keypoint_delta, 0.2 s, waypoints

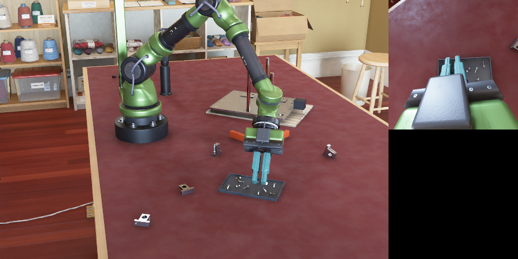R 152 573 1114, -17 72 -68, -97 0 24, 11. Camera 617, 0 37 93, 100 1 0

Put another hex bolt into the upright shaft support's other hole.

R501509504498493493498493493
